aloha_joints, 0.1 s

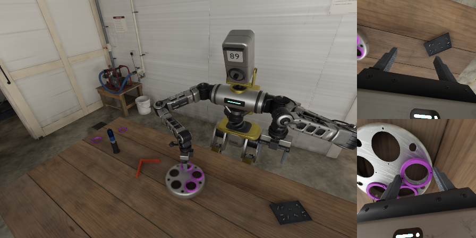R joints 75 43 -91 109 76 -82 -47, 402 -154 61, 0 0 -100, -92 -40 0, 74. L joints 84 65 -61 127 102 -110 64, 329 250 261, 0 0 -100, 0 100 0, 86. Torso joints 380. Base. Camera 1012 260 854, -68 -50 -54, -55 83 -7
[1.464, 1.129, -1.069, 2.219, 1.787, -1.919, 1.118, 0.78, 1.304, 0.747, -1.593, 1.899, 1.323, -1.438, -0.813, 0.67, 0.380, 0.000, 0.000, 0.000]

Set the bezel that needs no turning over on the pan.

[1.464, 1.129, -1.069, 2.219, 1.787, -1.919, 1.118, 0.78, 1.290, 0.744, -1.600, 1.889, 1.309, -1.425, -0.816, 0.63, 0.380, 0.000, 0.000, 0.000]
